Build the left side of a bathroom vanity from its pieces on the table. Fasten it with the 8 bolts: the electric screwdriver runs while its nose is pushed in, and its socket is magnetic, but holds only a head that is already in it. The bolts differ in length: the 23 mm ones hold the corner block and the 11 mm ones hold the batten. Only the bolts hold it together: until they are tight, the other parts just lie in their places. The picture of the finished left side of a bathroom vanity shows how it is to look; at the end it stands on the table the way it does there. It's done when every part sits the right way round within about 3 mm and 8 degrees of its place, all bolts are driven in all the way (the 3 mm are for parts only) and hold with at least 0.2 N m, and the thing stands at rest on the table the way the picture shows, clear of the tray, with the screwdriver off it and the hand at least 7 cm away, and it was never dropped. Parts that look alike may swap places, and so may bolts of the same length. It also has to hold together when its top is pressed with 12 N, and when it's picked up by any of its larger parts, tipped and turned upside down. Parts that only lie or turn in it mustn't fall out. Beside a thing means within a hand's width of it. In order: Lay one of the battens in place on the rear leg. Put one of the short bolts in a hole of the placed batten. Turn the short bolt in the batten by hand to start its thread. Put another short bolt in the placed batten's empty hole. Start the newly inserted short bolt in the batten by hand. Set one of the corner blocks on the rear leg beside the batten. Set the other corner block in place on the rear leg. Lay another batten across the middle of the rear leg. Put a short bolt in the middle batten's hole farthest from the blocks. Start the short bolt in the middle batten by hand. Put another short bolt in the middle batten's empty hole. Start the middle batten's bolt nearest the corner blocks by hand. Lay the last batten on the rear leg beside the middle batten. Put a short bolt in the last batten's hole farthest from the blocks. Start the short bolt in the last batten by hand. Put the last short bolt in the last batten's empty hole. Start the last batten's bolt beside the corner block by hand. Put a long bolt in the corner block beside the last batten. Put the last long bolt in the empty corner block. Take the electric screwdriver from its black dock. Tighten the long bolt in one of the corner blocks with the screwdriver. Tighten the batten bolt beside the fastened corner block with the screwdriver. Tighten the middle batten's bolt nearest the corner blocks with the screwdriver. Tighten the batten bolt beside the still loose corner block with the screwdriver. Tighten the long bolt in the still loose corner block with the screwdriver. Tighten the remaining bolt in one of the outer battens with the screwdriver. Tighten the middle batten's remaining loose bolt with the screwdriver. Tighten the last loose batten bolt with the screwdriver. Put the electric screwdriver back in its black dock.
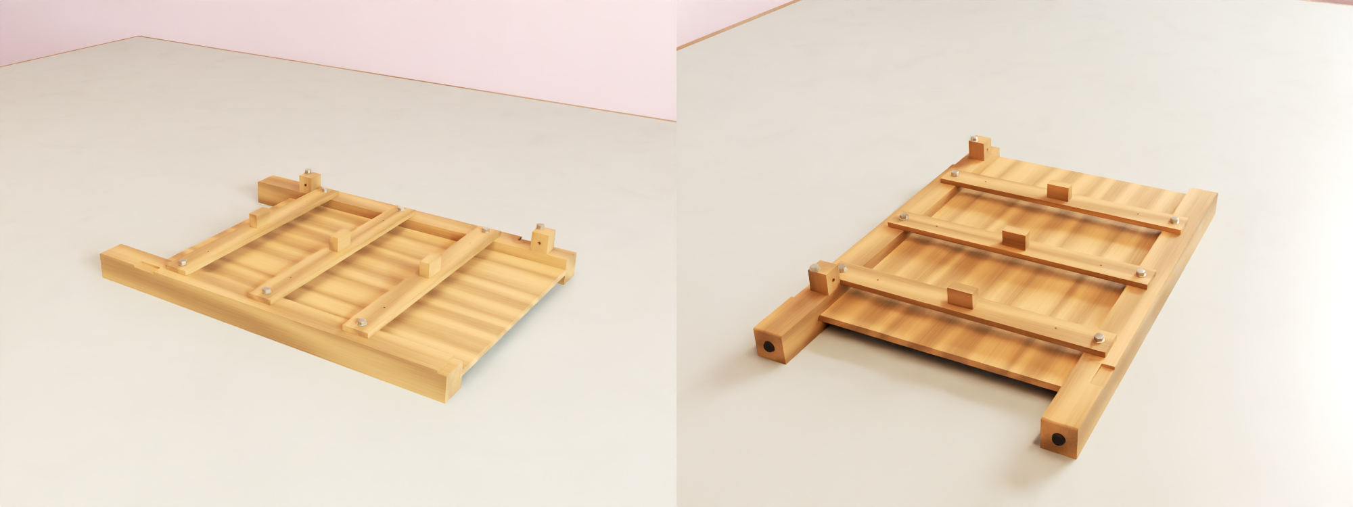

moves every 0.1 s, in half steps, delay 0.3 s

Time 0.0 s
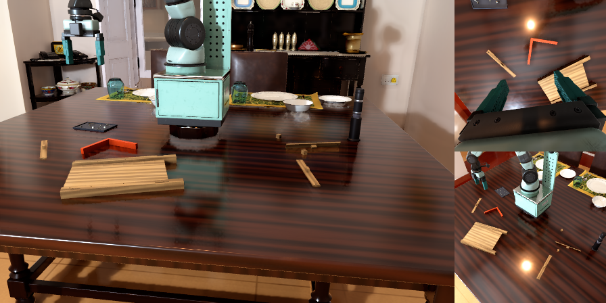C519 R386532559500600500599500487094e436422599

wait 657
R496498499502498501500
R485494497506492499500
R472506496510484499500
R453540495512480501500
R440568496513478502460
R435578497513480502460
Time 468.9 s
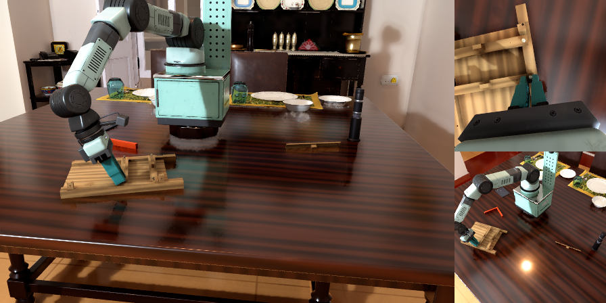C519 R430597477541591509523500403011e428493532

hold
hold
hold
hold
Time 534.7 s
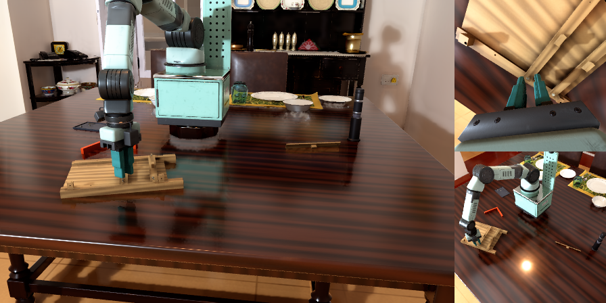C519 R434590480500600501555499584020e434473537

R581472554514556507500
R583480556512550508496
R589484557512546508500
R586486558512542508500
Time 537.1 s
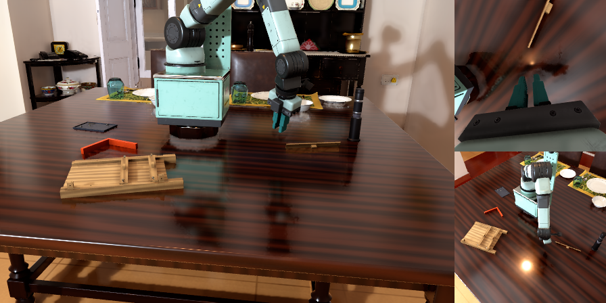C519 R547582553495592539563534430016e518461565

R578538542502546523500
R563546535503542521500
R543548529502532516500
R521542519500516507500
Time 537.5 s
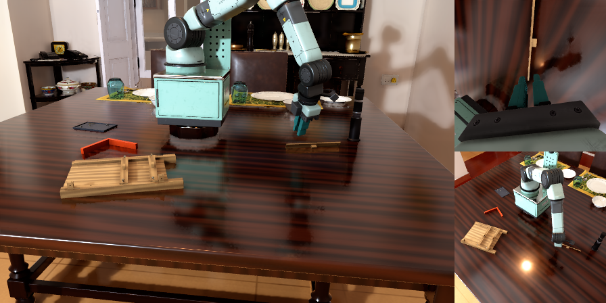C519 R564588563493590543531543415016e530472572

R508530510
hold
R502502501500500500500
hold
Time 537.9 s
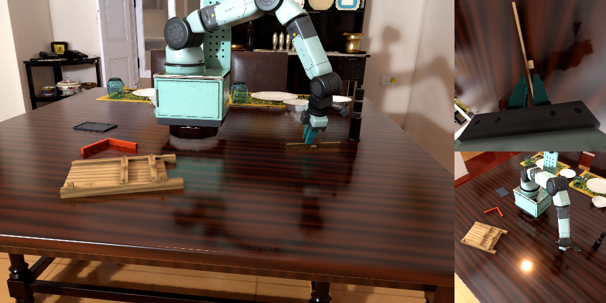C519 R570597568493589545514545412016e535481574

hold
hold
hold
hold
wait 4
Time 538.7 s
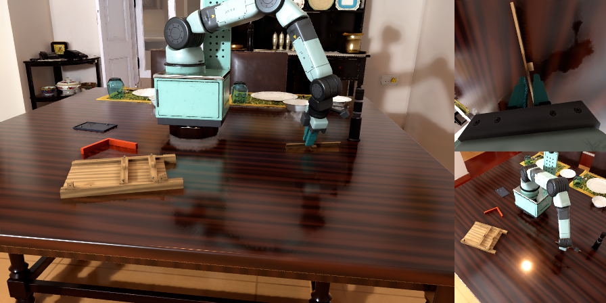C519 R571598568493589545514545412016e536481574

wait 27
R499502502
R497508505
R496514509
R496514509
R497512508
R498510506
R498508506
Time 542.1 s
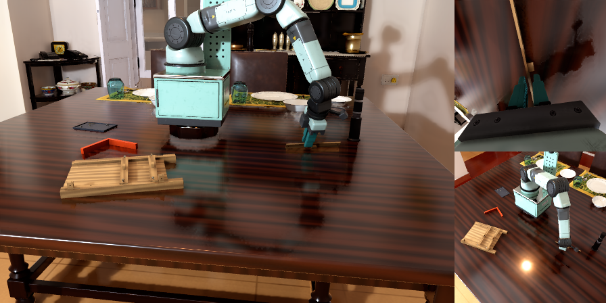C519 R570600570493589545514545412016e536482574

hold
hold
R500500500500500500484
hold
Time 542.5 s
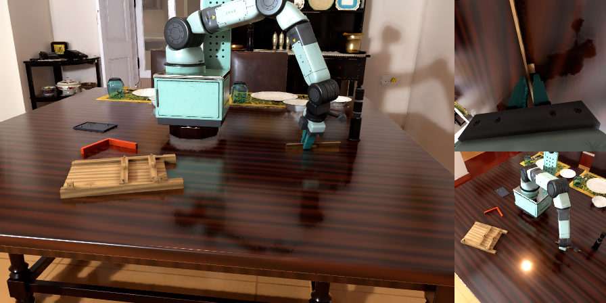C519 R570601571493589545514545412016e536483575

hold
hold
hold
hold
hold
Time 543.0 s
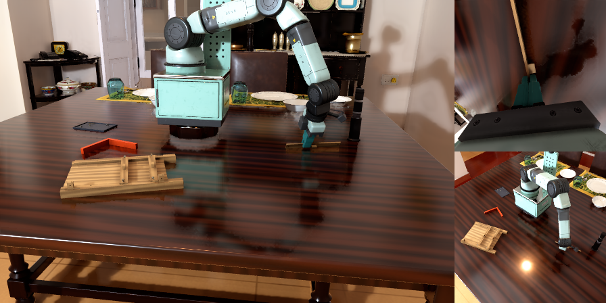C519 R570601571493589545514545412003e536483575

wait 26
R498486499
R498462496501500498500
R484444487501492491500
R461438472499484480500
R442442461499478473500
R427448454498474470500
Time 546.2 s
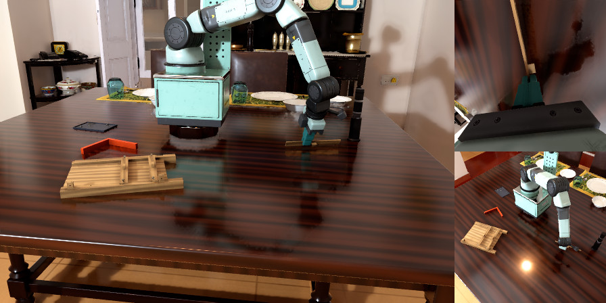C519 R569596570494589545515545412003e533477574

R420460454497474472500
R415466448496476473500
R413472447496478478500
R410476447496478478500
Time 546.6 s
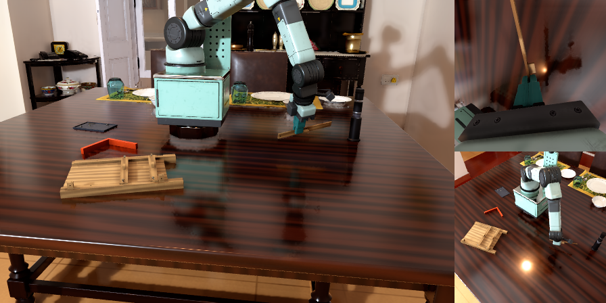C519 R554584560506590543541537417003e518462565

R411482450494480479500
R410484447493482481500
R410486447493482481500
R410486447493482481500
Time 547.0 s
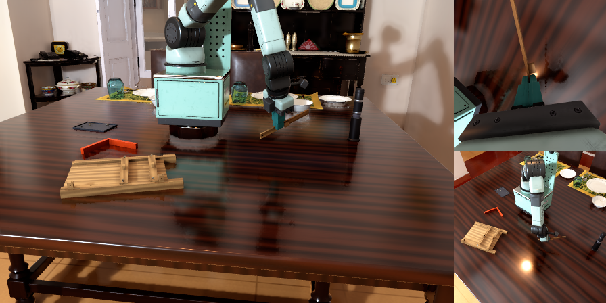C519 R537579550513590542558527423003e501455556

R415486448492484483500
R415490448492484483500
R412494448492484483500
R408498451491484484500
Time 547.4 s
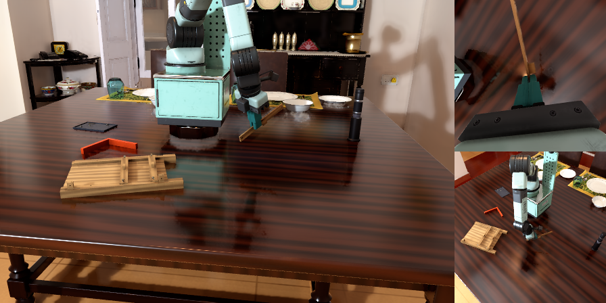C519 R518576538521589539570514430003e484452550

R404500453491484484500
R406500457491484484500
R407498455491484484500
R407498452488484485500
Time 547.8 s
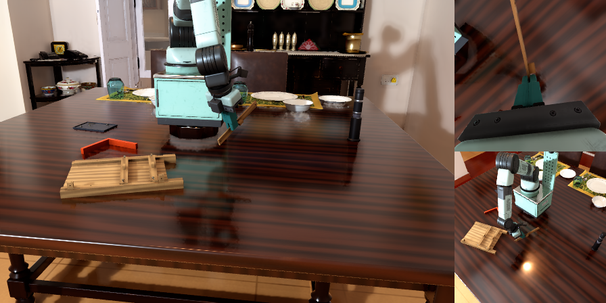C519 R499574527528589537579501439003e467453545

R409500453488484485500
R407502455488484485500
R404504457488484485500
R401506458487484484500
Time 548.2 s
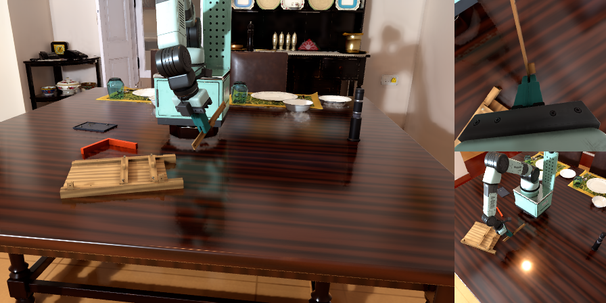C519 R478574517534588534585487450003e451456543

R405506458485484483500
R410508462484484484500
R409512463484482484500
R406514464482482483500
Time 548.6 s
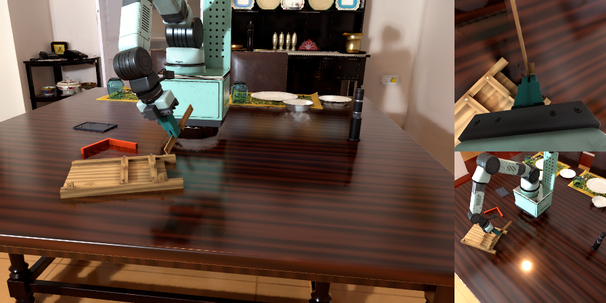C519 R455575506542586530588470464003e436463542

R404518464481482482500
R398524465476480482500
R404532467475478481500
R411536467471476478500
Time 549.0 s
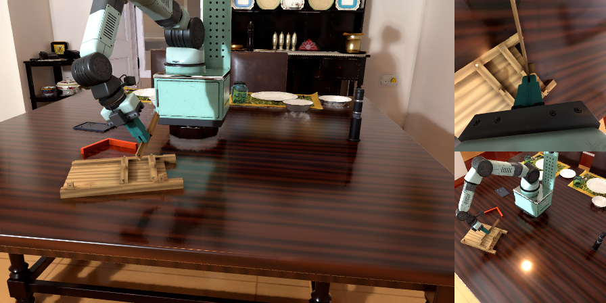C519 R438577499548584526588457479003e421473542

R425542472470476480500
R435550478472480484500
R458552484479486488500
R477548492
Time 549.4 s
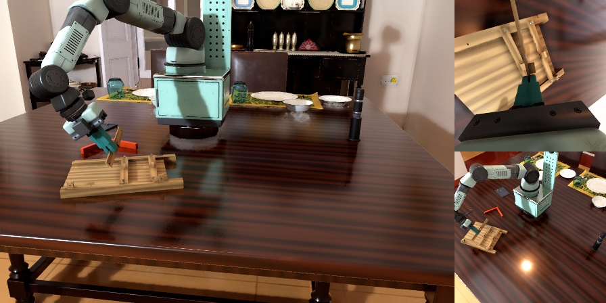C519 R416585491557580518580441507003e407493543

R492534497497498498500
R498516499
hold
hold
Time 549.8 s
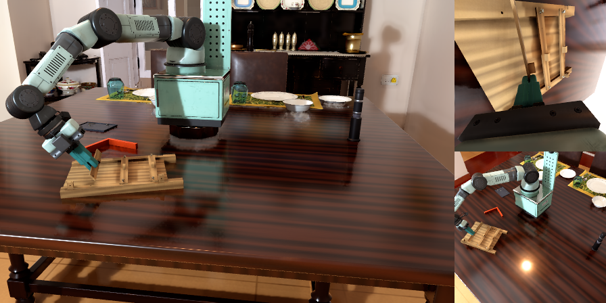C519 R410594489561578515576437517003e404507544

hold
hold
hold
hold
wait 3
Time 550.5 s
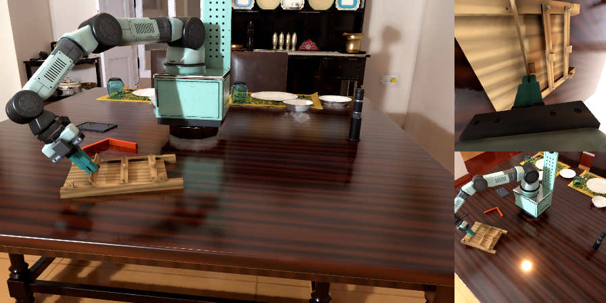C519 R409595489561578514576437518003e404508544

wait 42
R502500501
hold
R502500501
hold
R500502500
hold
R500502500
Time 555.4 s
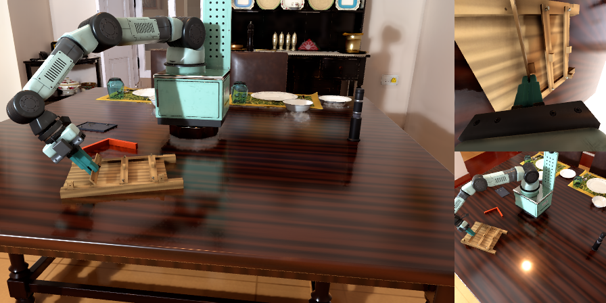C519 R410595489561578514576437518003e404507544

R500502500
hold
R500502500
R500504500
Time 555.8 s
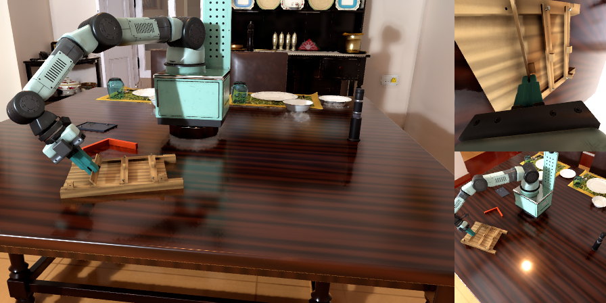C519 R410596489561578514576437518003e404508544

hold
R500500500
hold
hold
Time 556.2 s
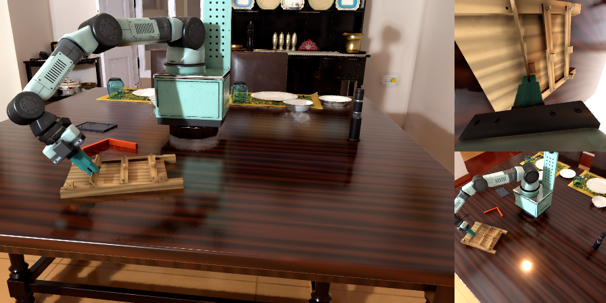C519 R410596489561578514576437518003e404508544

hold
hold
hold
hold
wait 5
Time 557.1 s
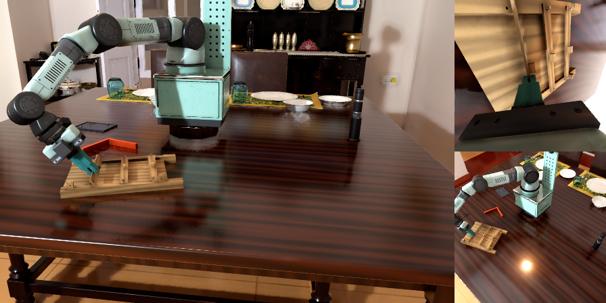C519 R410596489561578514576437518003e404508544

hold
hold
hold
hold
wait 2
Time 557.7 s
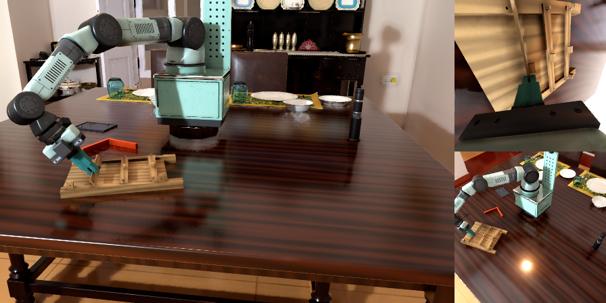C519 R410596489561578514576437518003e404508544

R500500500500500500517
hold
hold
hold
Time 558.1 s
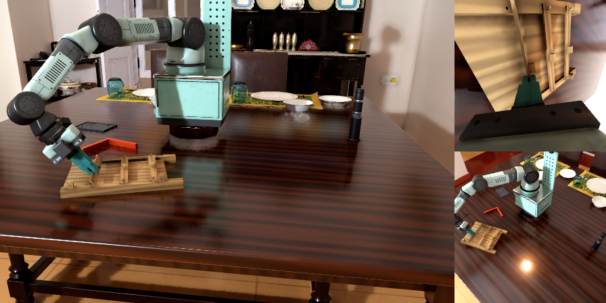C519 R410596489561578514576437518003e404508544

hold
hold
hold
hold
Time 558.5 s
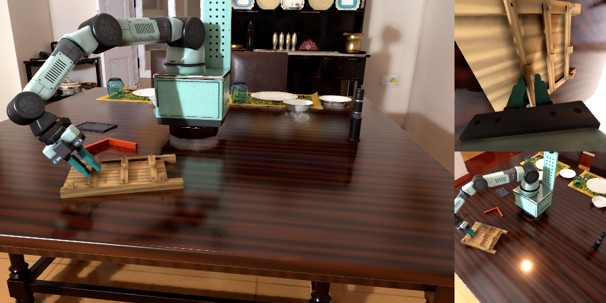C519 R410596489561578514576437518020e404508544

hold
hold
hold
hold
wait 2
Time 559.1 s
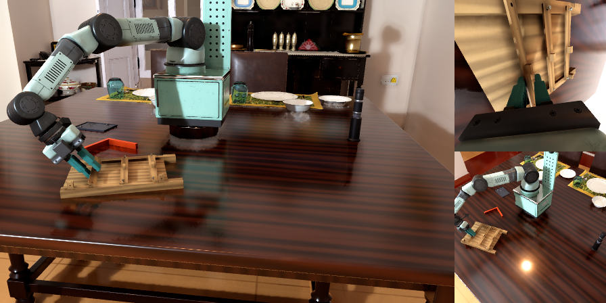C519 R410596489561578514576437518020e404508544

hold
hold
hold
hold
hold
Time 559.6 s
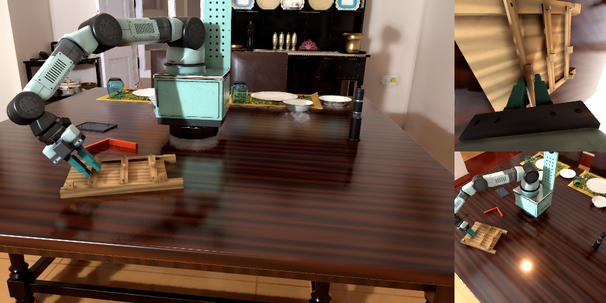C519 R410596489561578514576437518020e404508544

hold
hold
hold
hold
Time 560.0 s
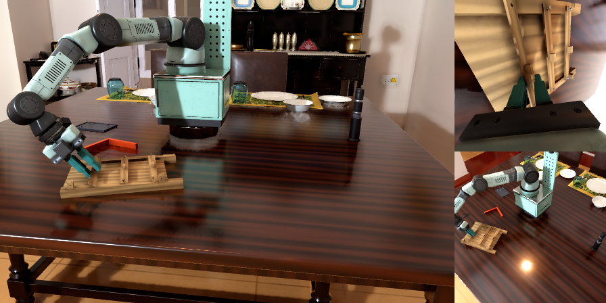C519 R410596489561578514576437518020e404508544

hold
hold
hold
hold
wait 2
